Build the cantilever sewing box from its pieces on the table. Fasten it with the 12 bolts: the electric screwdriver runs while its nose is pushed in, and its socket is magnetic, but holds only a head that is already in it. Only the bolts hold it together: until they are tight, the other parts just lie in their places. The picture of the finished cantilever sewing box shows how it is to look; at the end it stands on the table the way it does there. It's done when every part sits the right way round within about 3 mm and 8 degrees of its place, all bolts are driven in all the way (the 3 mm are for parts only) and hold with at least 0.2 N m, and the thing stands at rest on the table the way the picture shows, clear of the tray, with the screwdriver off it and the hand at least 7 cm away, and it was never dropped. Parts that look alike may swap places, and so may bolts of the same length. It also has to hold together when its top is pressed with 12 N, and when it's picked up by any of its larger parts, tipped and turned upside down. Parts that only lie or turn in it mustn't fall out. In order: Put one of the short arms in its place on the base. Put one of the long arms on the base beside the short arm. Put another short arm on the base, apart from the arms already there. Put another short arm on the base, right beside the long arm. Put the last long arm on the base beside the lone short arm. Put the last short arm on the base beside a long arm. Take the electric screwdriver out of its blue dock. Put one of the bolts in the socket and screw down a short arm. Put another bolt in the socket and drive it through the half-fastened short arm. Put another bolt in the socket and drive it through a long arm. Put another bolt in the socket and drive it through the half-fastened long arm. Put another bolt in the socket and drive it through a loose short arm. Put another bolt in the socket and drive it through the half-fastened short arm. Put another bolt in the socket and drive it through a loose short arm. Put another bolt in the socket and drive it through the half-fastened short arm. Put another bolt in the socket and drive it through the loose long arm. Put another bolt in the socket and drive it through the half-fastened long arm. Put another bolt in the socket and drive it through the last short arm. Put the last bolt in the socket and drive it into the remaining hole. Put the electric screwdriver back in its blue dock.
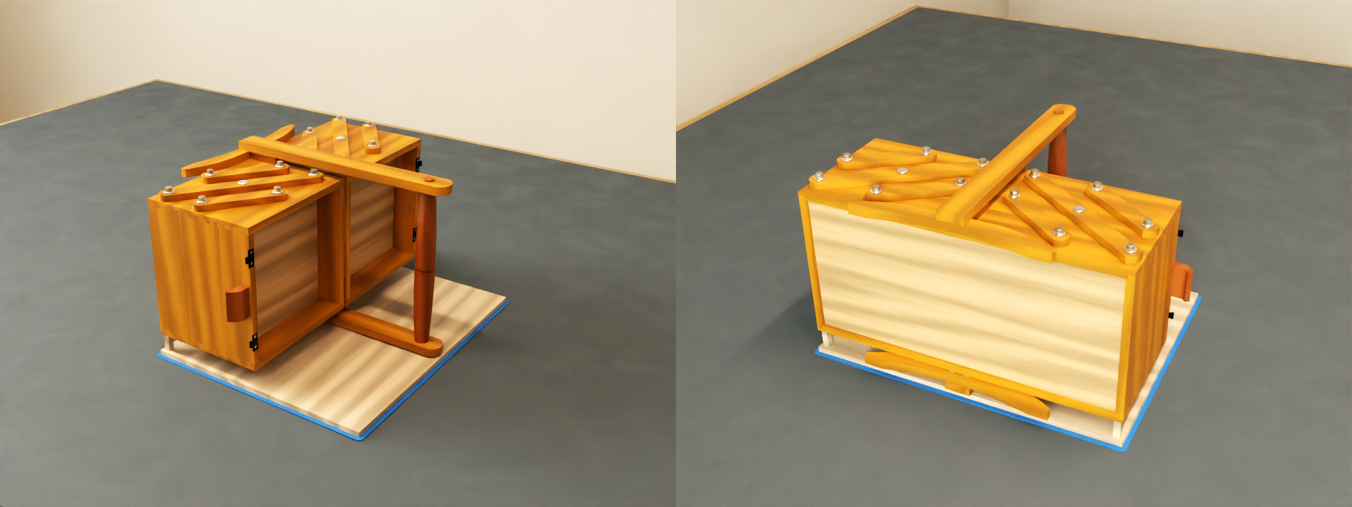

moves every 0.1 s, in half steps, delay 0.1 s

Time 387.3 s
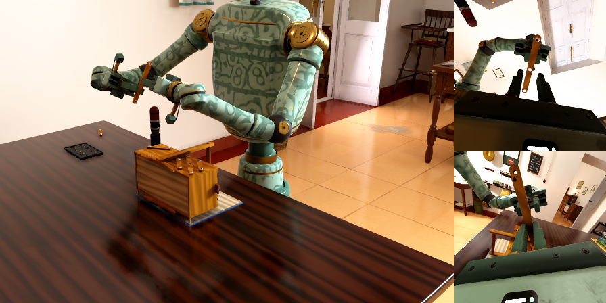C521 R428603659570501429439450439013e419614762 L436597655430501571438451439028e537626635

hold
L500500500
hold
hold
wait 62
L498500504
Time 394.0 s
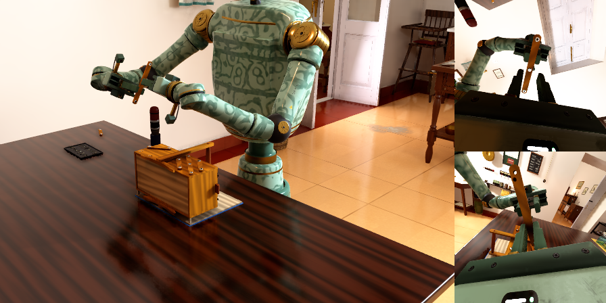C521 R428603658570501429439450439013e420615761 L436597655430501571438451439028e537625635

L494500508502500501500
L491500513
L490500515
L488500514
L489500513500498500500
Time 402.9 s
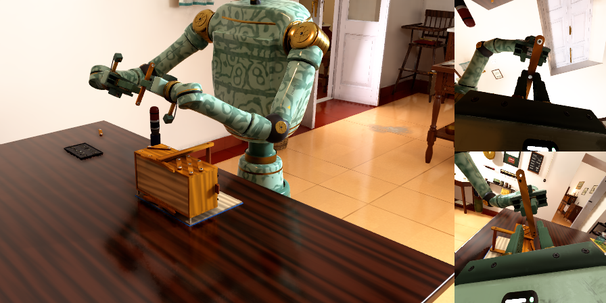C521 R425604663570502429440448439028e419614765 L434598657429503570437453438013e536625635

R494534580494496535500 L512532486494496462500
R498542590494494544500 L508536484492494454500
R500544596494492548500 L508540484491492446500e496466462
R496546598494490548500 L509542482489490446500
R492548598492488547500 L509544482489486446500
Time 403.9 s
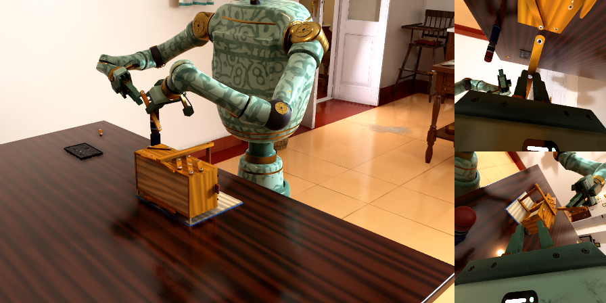C521 R418625708562546437503418443028e424602803 L439618648447568551431501427013e534608619

R457550592499476544500 L512538479481474453500
R457550592499474542500e516484530 L512536479479472456500
R454550593501472543500 L513536478476470457500
R456550594502472541500 L513536478476470459500
R456548594502470541500e524506519 L513534478476470462500
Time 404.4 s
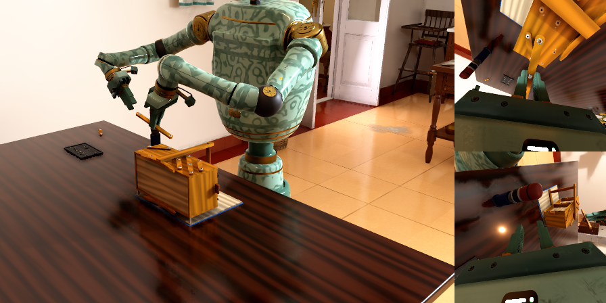C521 R407637732552568448546426450028e429597812 L442628642471592527455511412013e526598616

R457550592503468539500 L512534479476470463500e461458507
R454550593506468538500 L513532482477474469500
R452552592506468538500 L512530486481480475500
R451548592507466537500 L508526488487486485500
R451548592509464536500 L504522495493492492500
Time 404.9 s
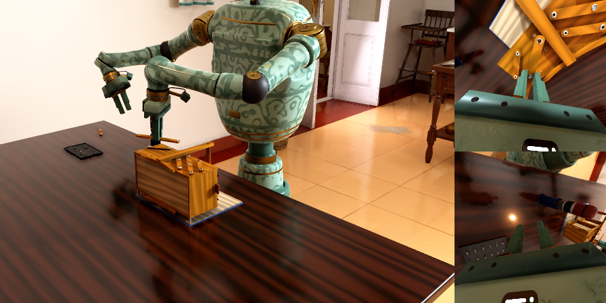C521 R394651758536586463582452469028e436601816 L445637637498600502481501402013e516589619

R446546587510464534500e515530487 L503518499497496496500
R439544584511464532500 L502512501
R432544580514462531500 L500508500
R425542575516462530500
R421542570517462529500e480526459
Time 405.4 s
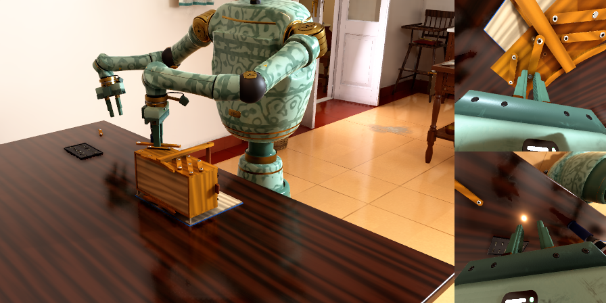C521 R380661777522595479597477494028e437607812 L446641637501600500484500401013e515590621

R420540568516462526500
R428540560517464524500
R438536550514470520500
R455532538512476517500
R470526525508486511500
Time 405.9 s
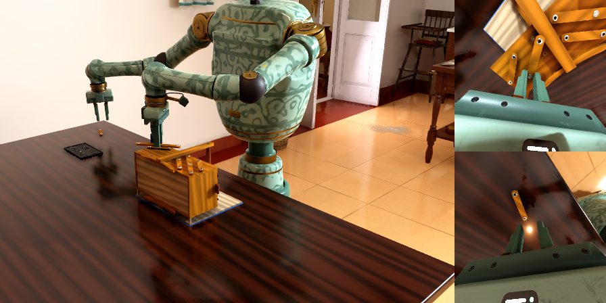C521 R361671793506600496597495524028e430610803 L446641637500600500484500401013e515590621

R485522513505492507500
R496516505
R499508502
R500504500
hold
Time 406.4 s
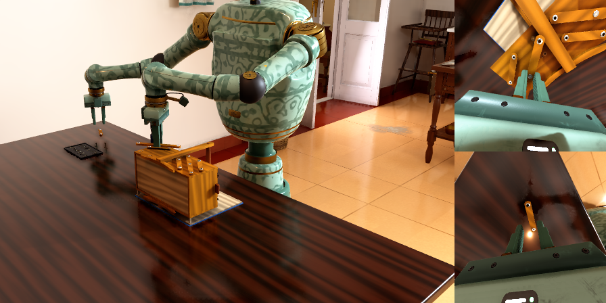C521 R357675797501600500595499531028e429610800 L446641637501600500484500401013e515590621

hold
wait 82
R502500501 L502500501
R502502501 L503502504
R502508501 L502506505
R504514502 L502510505
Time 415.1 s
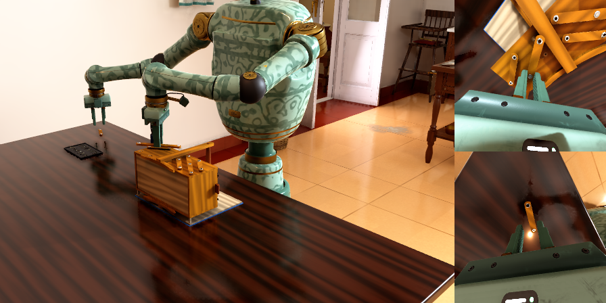C521 R357676797501600500595499531028e429610800 L446641637500600500484500401013e516590621

R503520504 L501514507
R503522504 L503514508
R503522504 L503514508
R503520504 L502512505
R502516501 L501508503
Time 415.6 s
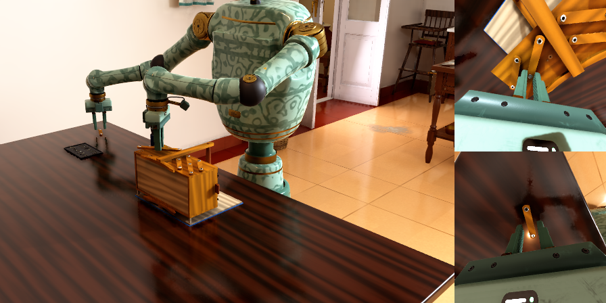C521 R358682797501600500595499531028e428611798 L446645639501600500484500401013e516592621

R500514500 L502506501
R500510500 L502506501
R500508500 L500506500
R500506500 L500504500
R500506500 L500504500
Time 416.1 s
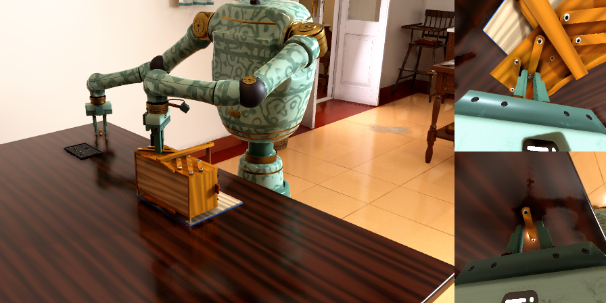C521 R358685797501600500595499531028e428612796 L446647639501600500484500401013e516593622

hold
L502504501
hold
L502504501
hold
R500498500500500500472
hold
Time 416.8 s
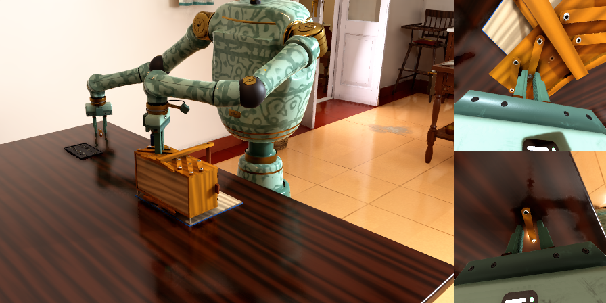C521 R358686798501600500595500531028e427612796 L446647639500600500484500401013e516594622

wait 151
L502502501
L502500501
L500498500500500500514
R502500501 L500498500500500500506
hold
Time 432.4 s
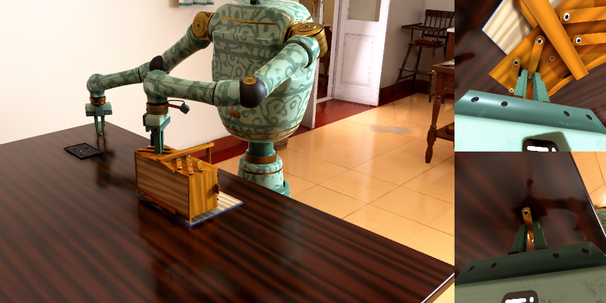C521 R358686797501600500595499531013e427612796 L446647639500600500484500401027e516594622

L502500501
R500498500 L502498501
R500494500 L502494501
R503488499 L503488499
R504480497 L504482497
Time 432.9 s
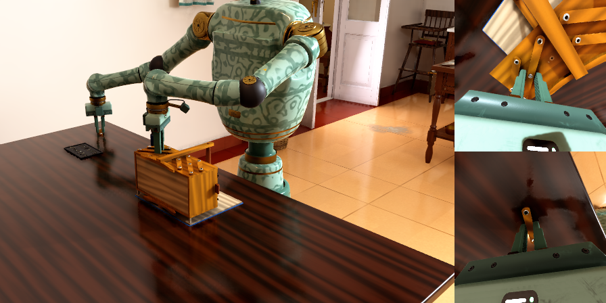C521 R358685797501600500595499531013e428612797 L446646639500600500484500401019e516593622

R507468490500498500500 L511478492
R512456479500494500500 L524474483500502500500
R519444467500492500500 L544474470
R525432454498488499500 L561474457500504500500
R530426443498486499500 L575476448
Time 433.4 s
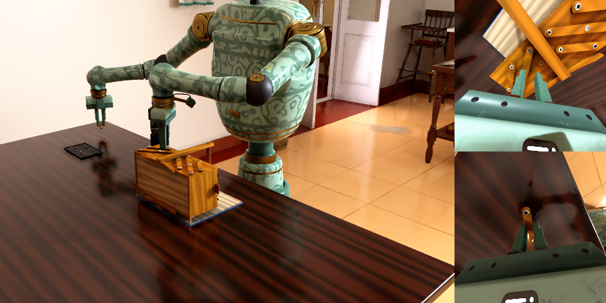C521 R361674792500600500594500535013e432612802 L453641634500600499483499401019e520591617

R533424438499484497500e510492521 L583476440501504498500
R536422435499484497500 L588476439501504498500
R534422434499484497500 L587478440501504498500
R534420434499484497500 L587478440500504500500
R534422436499484497500 L587476440500504500500
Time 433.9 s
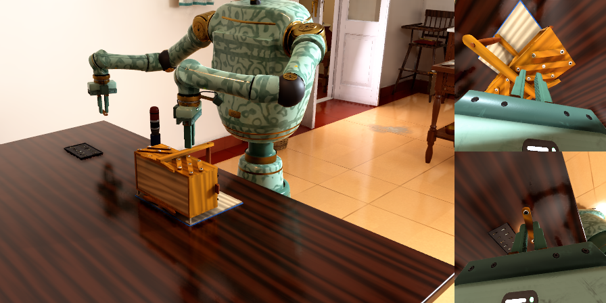C521 R370653774500600500587500549013e433606810 L476634617500600500479500402019e546586603

R534426434499484497500 L590476439501504498500
R537432429499484497500 L588476439501504498500
R540444424498484499500e470458497 L584480443501504498500
R544458419498484499500 L574482449499504497500
R545472413498484499500e467478477 L558484459499504497500
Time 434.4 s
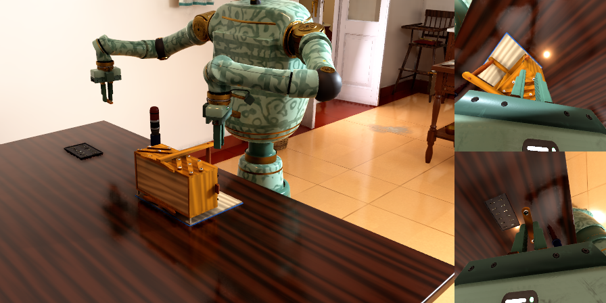C521 R380637755500600501579500561013e426594811 L498629602500600500475500403019e569580599

R545486408498484499500 L540488473
R547496405498484499500e469514449 L524494483
R549498404498484499500 L511496492500500500500
R550500402498484499500
R549500406498484499500e476532426
